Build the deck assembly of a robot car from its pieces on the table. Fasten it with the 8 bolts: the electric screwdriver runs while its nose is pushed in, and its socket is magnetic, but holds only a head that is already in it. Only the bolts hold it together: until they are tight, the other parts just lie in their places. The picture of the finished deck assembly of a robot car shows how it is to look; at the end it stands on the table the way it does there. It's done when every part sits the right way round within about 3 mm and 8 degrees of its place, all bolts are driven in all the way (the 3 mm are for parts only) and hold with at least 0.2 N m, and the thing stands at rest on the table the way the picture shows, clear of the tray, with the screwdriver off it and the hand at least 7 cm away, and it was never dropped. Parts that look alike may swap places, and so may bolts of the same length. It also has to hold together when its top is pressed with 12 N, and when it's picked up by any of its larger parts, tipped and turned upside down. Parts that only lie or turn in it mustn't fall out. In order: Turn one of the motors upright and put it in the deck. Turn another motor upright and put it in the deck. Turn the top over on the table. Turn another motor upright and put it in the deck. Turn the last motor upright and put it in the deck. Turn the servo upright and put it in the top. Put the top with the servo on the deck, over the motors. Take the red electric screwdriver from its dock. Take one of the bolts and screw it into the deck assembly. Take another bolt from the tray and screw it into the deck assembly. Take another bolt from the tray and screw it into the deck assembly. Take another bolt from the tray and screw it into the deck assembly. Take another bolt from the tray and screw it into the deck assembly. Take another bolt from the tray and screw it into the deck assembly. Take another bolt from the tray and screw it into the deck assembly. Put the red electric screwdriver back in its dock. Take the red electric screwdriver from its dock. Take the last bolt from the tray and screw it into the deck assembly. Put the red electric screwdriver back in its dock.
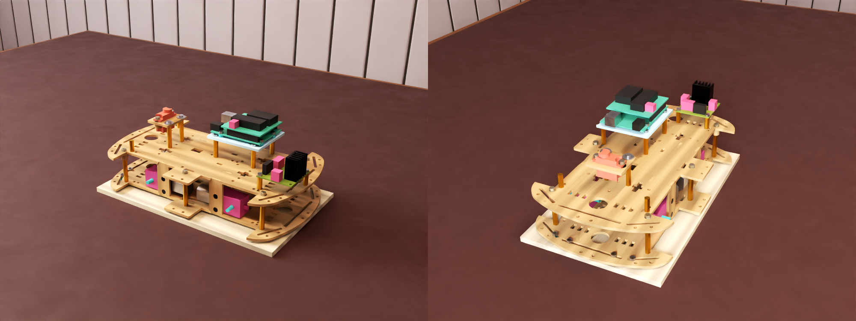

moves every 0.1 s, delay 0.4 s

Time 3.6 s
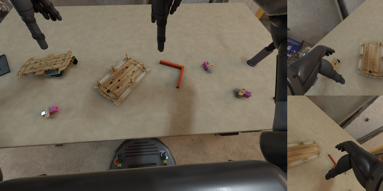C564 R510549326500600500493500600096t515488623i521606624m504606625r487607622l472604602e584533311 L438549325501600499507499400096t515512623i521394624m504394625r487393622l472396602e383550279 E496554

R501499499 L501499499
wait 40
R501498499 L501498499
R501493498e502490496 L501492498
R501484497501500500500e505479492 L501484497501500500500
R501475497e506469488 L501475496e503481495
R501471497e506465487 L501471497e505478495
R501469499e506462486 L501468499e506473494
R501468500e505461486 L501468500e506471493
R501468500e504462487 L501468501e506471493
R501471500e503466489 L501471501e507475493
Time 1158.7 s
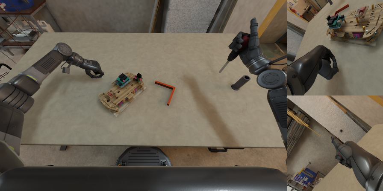C558 R587564365418492556557490582000t566594579i522533571m505528562r489527562l470556580e622597245 L426637370499600500402499478000t517460606i519446608m507456569r490459561l479460556e393577293 E500555

hold
hold
Lt501499500
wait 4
Lt500498499
hold
hold
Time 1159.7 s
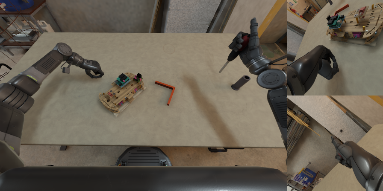C558 R587564365418492556557490582000t566594579i522533571m505528562r489527562l470556580e622597245 L426637370499600500402499478000t518460607i519446607m507456569r490459561l479460556e393577293 E500555

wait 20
L501492499
L503481498
L507469499
L511461500
L518460502500498500500
L524465502500494501500t500498498
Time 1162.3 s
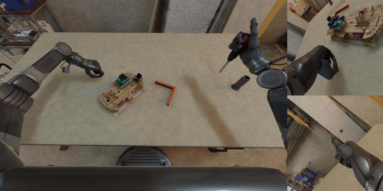C558 R587564365418492556557490582000t566594579i522533571m505528562r489527562l470556580e622597245 L427635370499600500402499478000t518460607i519446607m507456569r490459561l479460556e393577293 E500555

L528473501501488502500
L529480501501483502500e495490499
L530488501501480502500t500498499
L532492502502480503500
L535497501502480503500
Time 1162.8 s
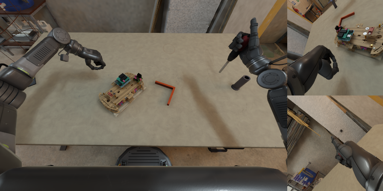C558 R587564365418492556557490582000t566594579i522533571m505528562r489527562l470556580e622597245 L435618371498600500404498473000t518460606i519446607m507456569r490459561l479460556e391571294 E500555

L537498502502480503500
L537499502501479503500
L537499503502479503500
L535500502502479503500
L534502502502480502500
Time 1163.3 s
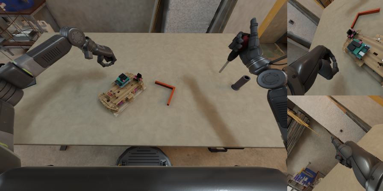C558 R587564365418492556557490582000t566594579i522533571m505528562r489527562l470556580e622597245 L452613372493600501419494442000t518459606i519446607m507456569r490459561l479460556e391568295 E500555

L529507501501480503500
L523513500501479503500
L516519500502479503500e523507510
L510525500502479503500
L505526500502482503500
